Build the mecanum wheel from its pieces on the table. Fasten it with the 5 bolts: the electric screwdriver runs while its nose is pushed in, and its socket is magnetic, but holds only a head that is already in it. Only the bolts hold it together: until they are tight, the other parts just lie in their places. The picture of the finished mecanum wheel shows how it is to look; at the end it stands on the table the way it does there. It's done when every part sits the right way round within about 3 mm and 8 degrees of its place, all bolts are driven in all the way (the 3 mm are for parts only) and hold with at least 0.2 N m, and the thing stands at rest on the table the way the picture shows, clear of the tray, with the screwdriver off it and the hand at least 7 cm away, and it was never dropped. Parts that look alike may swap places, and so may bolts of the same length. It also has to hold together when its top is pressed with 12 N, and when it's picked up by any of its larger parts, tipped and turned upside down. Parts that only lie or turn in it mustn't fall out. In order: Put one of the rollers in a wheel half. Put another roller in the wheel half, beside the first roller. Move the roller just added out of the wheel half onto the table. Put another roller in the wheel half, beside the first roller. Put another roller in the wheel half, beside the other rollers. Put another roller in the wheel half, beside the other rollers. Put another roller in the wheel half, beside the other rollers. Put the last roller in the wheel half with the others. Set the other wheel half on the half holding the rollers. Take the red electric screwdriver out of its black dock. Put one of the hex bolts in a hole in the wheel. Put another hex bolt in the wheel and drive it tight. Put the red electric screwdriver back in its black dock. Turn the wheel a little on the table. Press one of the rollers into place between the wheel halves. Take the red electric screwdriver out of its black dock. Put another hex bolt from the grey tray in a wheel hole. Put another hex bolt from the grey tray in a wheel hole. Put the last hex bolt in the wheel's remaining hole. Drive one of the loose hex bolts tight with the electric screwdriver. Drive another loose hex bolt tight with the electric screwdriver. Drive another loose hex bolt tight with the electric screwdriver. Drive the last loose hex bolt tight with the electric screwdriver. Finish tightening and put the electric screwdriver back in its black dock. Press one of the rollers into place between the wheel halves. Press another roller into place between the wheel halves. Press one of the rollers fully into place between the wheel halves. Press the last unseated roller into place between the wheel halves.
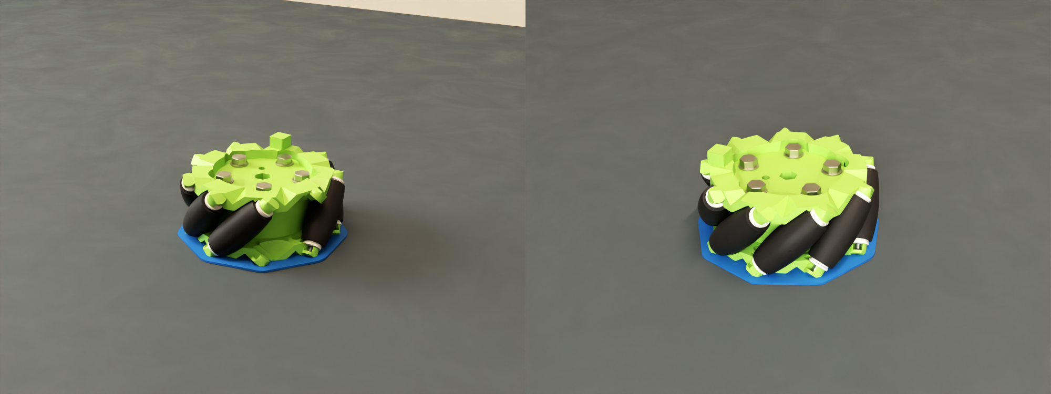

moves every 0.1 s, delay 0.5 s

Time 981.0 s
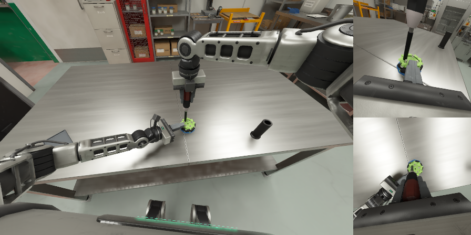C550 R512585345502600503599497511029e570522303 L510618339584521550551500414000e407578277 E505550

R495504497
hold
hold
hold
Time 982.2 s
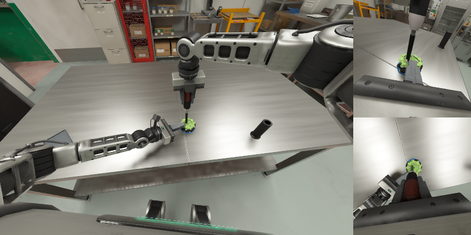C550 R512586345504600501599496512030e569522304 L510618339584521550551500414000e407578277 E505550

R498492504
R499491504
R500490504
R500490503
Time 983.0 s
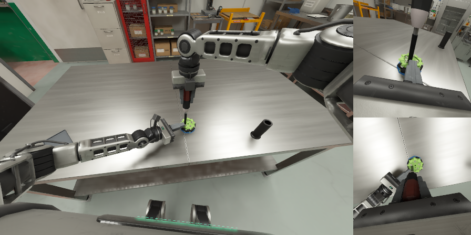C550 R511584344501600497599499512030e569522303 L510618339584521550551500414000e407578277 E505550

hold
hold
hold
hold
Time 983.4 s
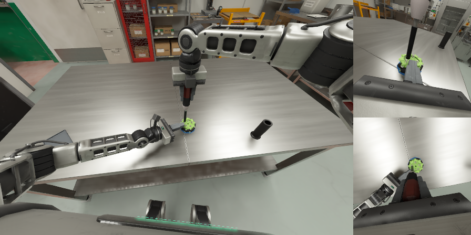C550 R511581344500600500599500512030e570520303 L510618339584521550551500414000e407578277 E505550

hold
hold
hold
hold
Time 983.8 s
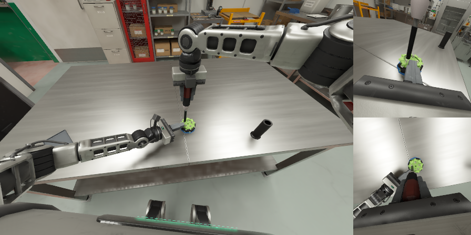C550 R511581344500600500599500512030e570520303 L510618339584521550551500414000e407578277 E505550

hold
hold
hold
hold
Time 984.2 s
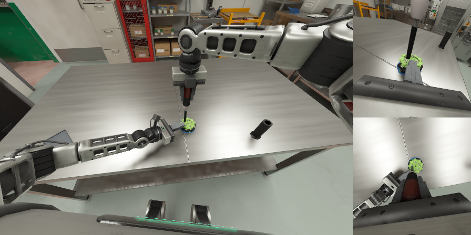C550 R511581344500600500599500512030e570520303 L510618339584521550551500414000e407578277 E505550

hold
hold
hold
hold
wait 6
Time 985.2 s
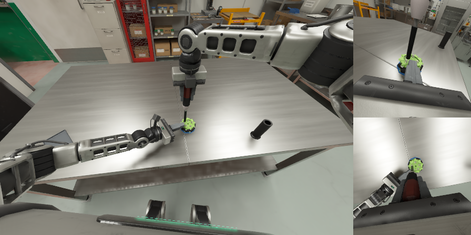C550 R511581344500600500599500512030e570520303 L510618339584521550551500414000e407578277 E505550

hold
hold
hold
hold
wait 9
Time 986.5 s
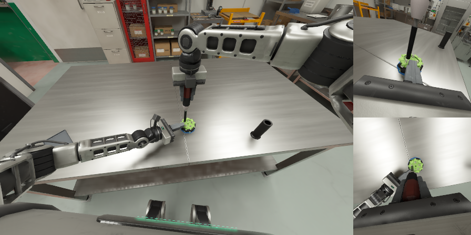C550 R511581344500600500599500512030e570520303 L510618339584521550551500414000e407578277 E505550

hold
hold
hold
hold
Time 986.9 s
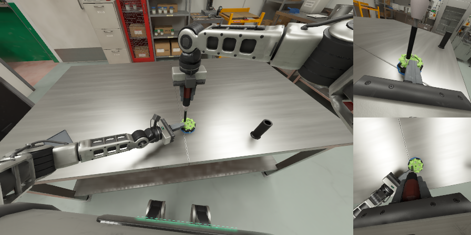C550 R511581344500600500599500512030e570520303 L510618339584521550551500414000e407578277 E505550

hold
hold
hold
hold
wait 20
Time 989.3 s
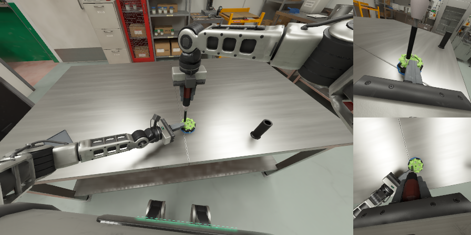C550 R511581344500600500599500512030e570520303 L510618339584521550551500414000e407578277 E505550

hold
R499501500
R499503501
R500504500
R501504500
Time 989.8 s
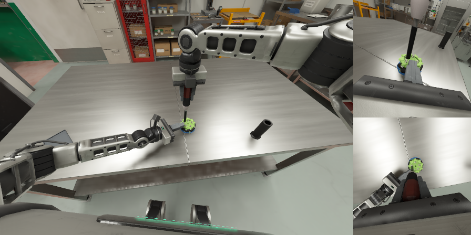C550 R511581344500600500599500512030e570520303 L510618339584521550551500414000e407578277 E505550

R501504500
R500504500
R500506500
R500506500
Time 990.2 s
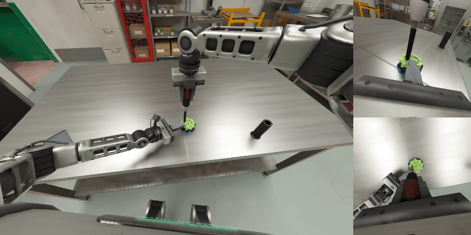C550 R511582344500600500599500512030e570521303 L510618339584521550551500414000e407578277 E505550

R500506500
R501506500
R502506499
R502506498
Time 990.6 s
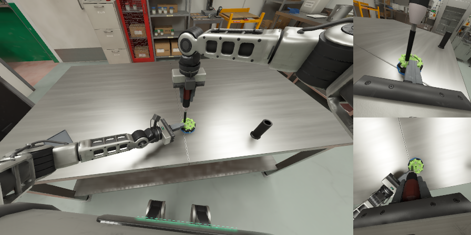C550 R511584345500600500599500512030e570522303 L510618339584521550551500414000e407578277 E505550

hold
R500506498
hold
hold
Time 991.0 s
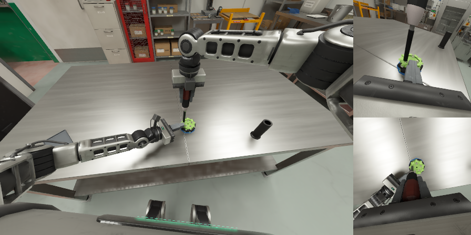C550 R511584345499600502599501512030e570522303 L510618339584521550551500414000e407578277 E505550

hold
R501507497
hold
hold
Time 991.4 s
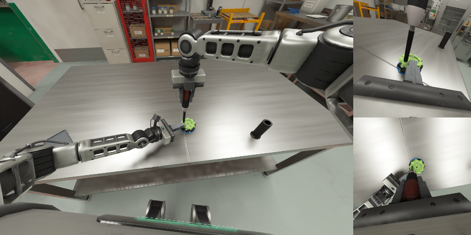C550 R511584345499600501599501512030e570522303 L510618339584521550551500414000e407578278 E505550

hold
R500508496
hold
R501508501
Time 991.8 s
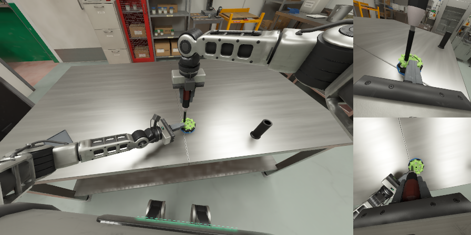C550 R511584345499600501599500512030e570522303 L510618339584521550551500414000e407578278 E505550

hold
R503508497
hold
hold
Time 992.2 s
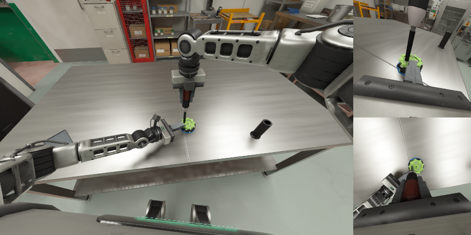C550 R511584345499600500599501512030e570522304 L510618339584521550551500414000e407578278 E505550

hold
R503509500
hold
R500510495
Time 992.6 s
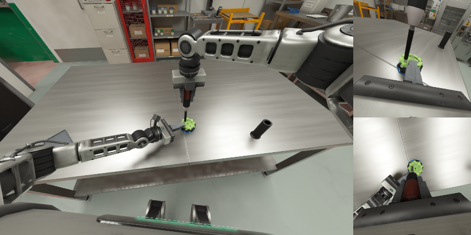C550 R511584345501600501599499512030e570522304 L510618339584521550551500414000e407578278 E505550

hold
hold
hold
R503511497
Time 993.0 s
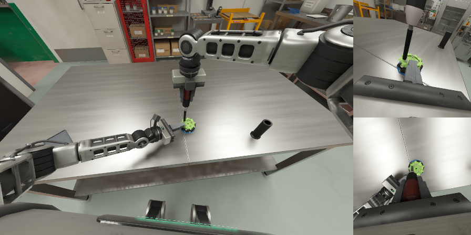C550 R511584346500600503599499511030e570522303 L510618339584521550551500414000e407578278 E505550

hold
hold
hold
R504512500
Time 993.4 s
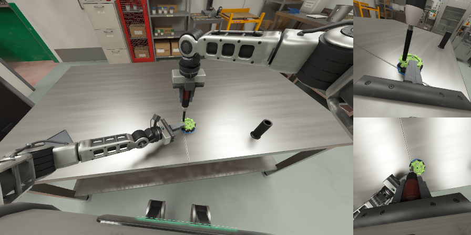C550 R511584346499600503599501512030e571522303 L510618339584521550551500414000e407578278 E505550

hold
hold
hold
hold
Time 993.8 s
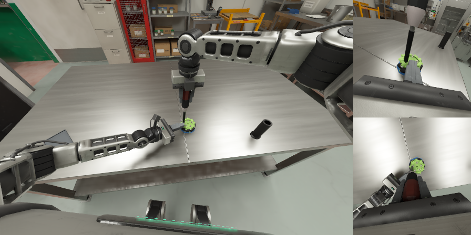C550 R510584345498600501599502512030e570523304 L510618339584521550551500414000e407578278 E505550

hold
hold
hold
hold
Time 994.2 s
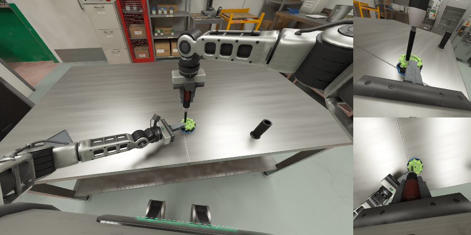C550 R511584345500600500599499512030e570522304 L510618339584521550551500414000e407578278 E505550

R499512500
hold
hold
hold
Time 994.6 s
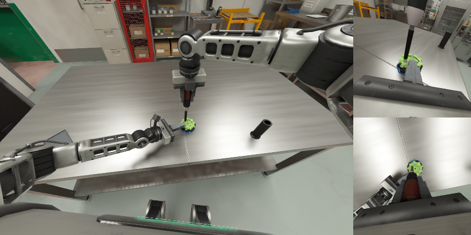C550 R512584345502600502599498512030e570522304 L510618339584521550551500414000e407578278 E505550

R497512497497499502490
R499512501499500502490
R502512502500501500490
R505511500499501499490
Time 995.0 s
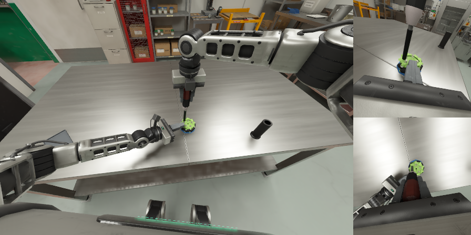C550 R511584346501600504599499511030e570522303 L510618339584521550551500414000e407578278 E505550

R504507497e500499500
R501502495 Le501499500
R499498497
R501496500
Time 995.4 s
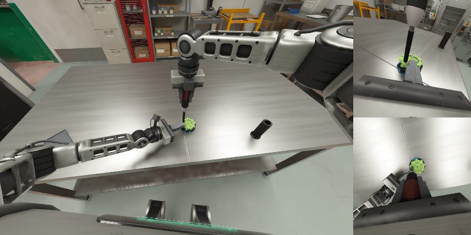C550 R510584345499600501599501512030e570523304 L510618339584521550551500414000e407578278 E505550

R502496500
R500493500
hold
hold
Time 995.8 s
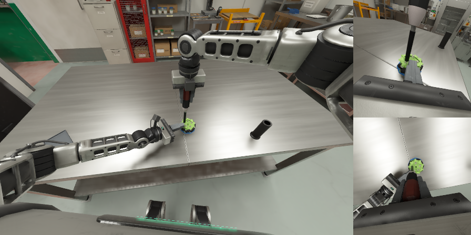C550 R511584345499600500599501512030e570522303 L510619339584521550551500414000e407578278 E505550

R501499500
hold
hold
hold
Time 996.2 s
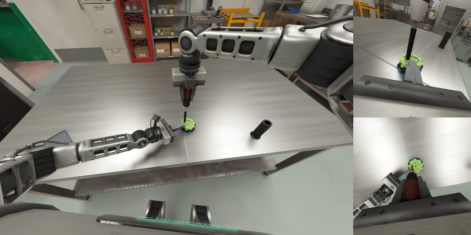C550 R511582344500600500599500512030e570521303 L510619339584521550551500414000e407579277 E505550

hold
hold
hold
hold
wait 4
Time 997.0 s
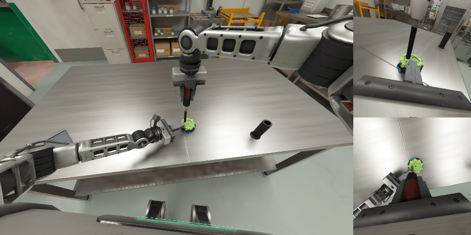C550 R512582344500600500599500512030e570521303 L510619339584521550551500414000e407578277 E505550

hold
hold
hold
hold
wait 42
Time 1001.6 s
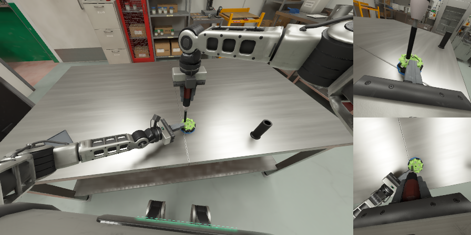C550 R512582344500600500599500512030e570521303 L510619339584521550551500414000e407579277 E505550

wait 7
R499500500
R499502501
R499504501
R500504500
R500504499
R500504500
R500506500
R500506500
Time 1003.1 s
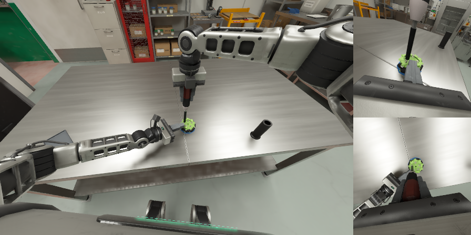C550 R511583345500600500599500512030e570521303 L510619339584521550551500414000e407579277 E505550

R500506499
R501506499
hold
hold
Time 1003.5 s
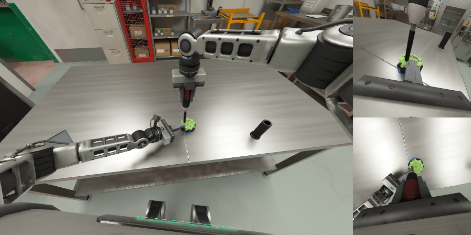C550 R511584345500600500599500512030e570522303 L510619339584521550551500414000e407579277 E505550

R500506498
hold
hold
hold
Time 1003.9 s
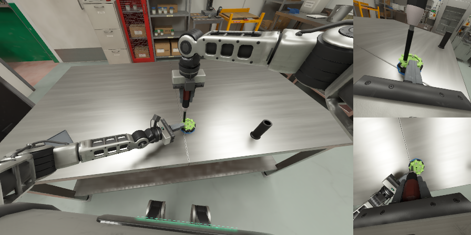C550 R511585345500600501599500511030e570522303 L510619339584521550551500414000e407579277 E505550

R501506497
hold
R501507500
hold
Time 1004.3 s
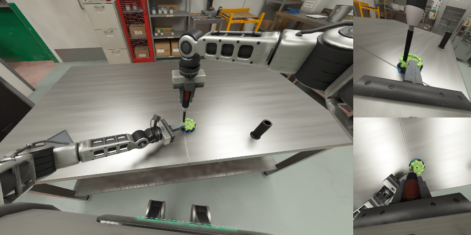C550 R511585345499600502599501511030e570523303 L510619339584521550551500414000e407579277 E505550

hold
hold
hold
R500508500
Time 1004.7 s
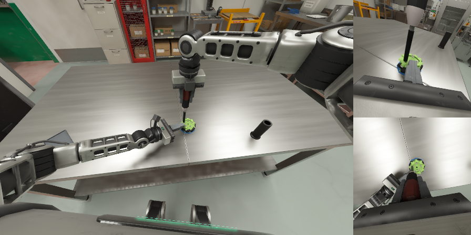C550 R511585345498600501599501512030e570523303 L510619339584521550551500414000e407579278 E505550

R500505499
hold
R501505499
hold
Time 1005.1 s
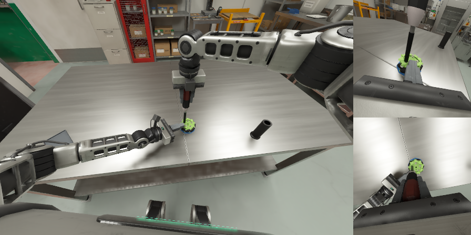C550 R511585345500600500599500512030e570523303 L510619339584521550551500414000e407579278 E505550

hold
R500506499
hold
hold
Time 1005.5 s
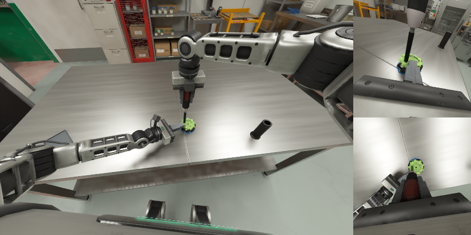C550 R511586345500600500599500512030e570523303 L510619339584521550551500414000e407579277 E505550

R501505500
hold
hold
R500505499
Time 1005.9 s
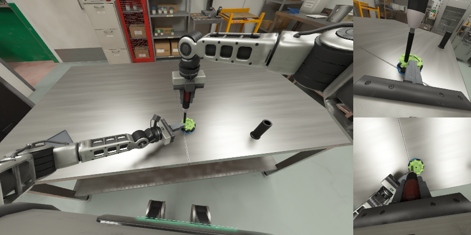C550 R511586345500600500599500511030e570523303 L510619339584521550551500414000e407579277 E505550

R500506499
hold
hold
hold
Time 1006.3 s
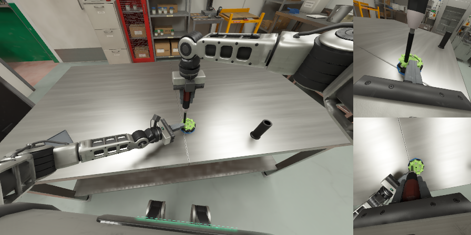C550 R511586345500600500599500512030e570523303 L510619339584521550551500414000e407579277 E505550

hold
hold
R500506499
hold
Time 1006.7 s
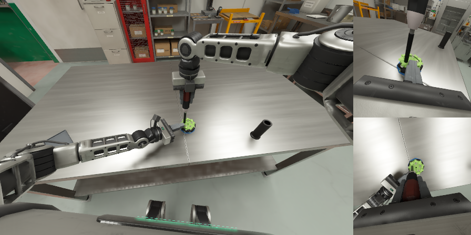C550 R511586345500600500599500512030e570523304 L510619339584521550551500414000e407579278 E505550

hold
hold
hold
hold
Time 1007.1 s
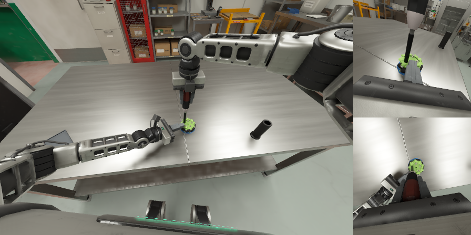C550 R511586345500600500599500512030e570523304 L510619339584521550551500414000e407579277 E505550

hold
hold
hold
hold
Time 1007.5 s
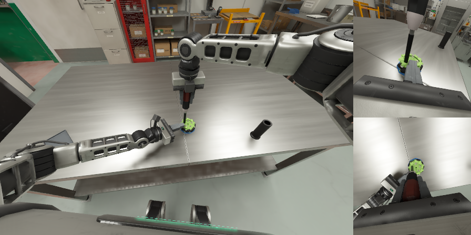C550 R511587345500600500599500512030e570523304 L510619339584521550551500414000e407579277 E505550

hold
hold
hold
hold
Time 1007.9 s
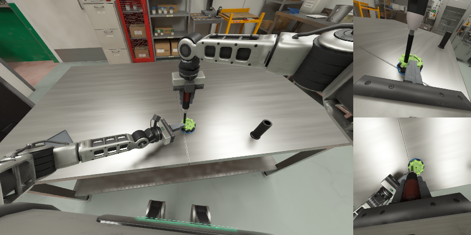C550 R511587345500600500599500512030e570524304 L510619339584521550551500414000e407579277 E505550

R500505499
R500506499
hold
hold
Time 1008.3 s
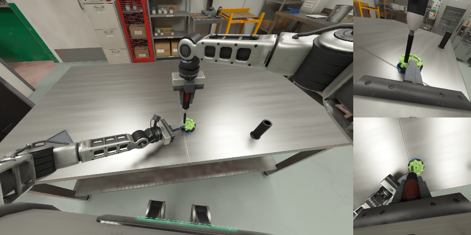C550 R511587345500600500599500512030e570524304 L510619339584521550551500414000e407579277 E505550

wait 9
R501504499
R501502499
R500498499
R500494499
R501490498
R502485495
